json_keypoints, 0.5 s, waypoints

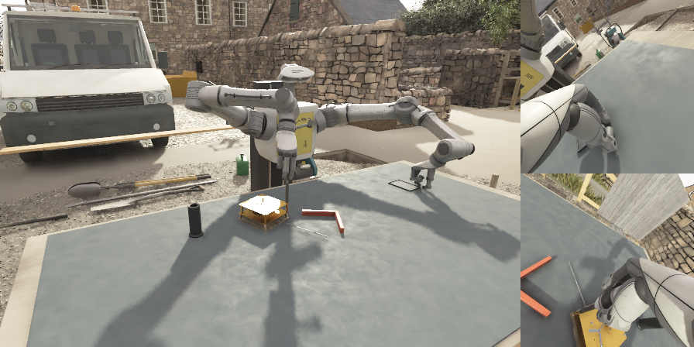R 585 -334 173, -8 -6 -99, 87 -48 -5, 19, tips 15 26 133, 26 63 136, 6 60 136, -12 47 60. L 611 357 6, 0 0 -100, 100 -4 0, 1, tips 18 -38 122, 19 -63 124, 7 -47 80, -11 -44 71. Base. Camera 1468 -893 549, -84 43 -33, 46 89 -1
{"right": {"points": [594.8, -327.0, 292.6, 567.4, -324.7, 174.1, 601.8, -343.8, 172.3], "thumb": [14.5, 25.8, 133.5], "index": [26.0, 62.6, 135.5], "middle": [6.1, 60.2, 136.0], "ring": [-11.5, 46.9, 59.8]}, "left": {"points": [611.0, 358.0, 125.7, 621.2, 357.0, 5.7, 600.0, 357.8, 5.7], "thumb": [17.6, -37.8, 122.3], "index": [18.6, -63.3, 123.9], "middle": [6.8, -47.3, 80.0], "ring": [-10.6, -43.7, 71.3]}, "base": [0.0, 0.0, 0.000]}

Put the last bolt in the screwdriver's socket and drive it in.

{"right": {"points": [595.0, -327.3, 287.1, 574.2, -328.3, 168.3, 595.2, -339.9, 167.2], "thumb": [8.6, 52.8, 124.5], "index": [23.7, 49.2, 130.2], "middle": [5.5, 48.8, 130.3], "ring": [-11.4, 46.1, 60.3]}, "left": {"points": [611.3, 357.1, 125.1, 621.7, 356.2, 5.1, 600.0, 357.1, 5.2], "thumb": [17.2, -38.0, 122.3], "index": [17.7, -63.5, 124.5], "middle": [6.3, -47.0, 79.7], "ring": [-10.6, -43.7, 71.4]}, "base": [0.0, 0.1, 0.000]}
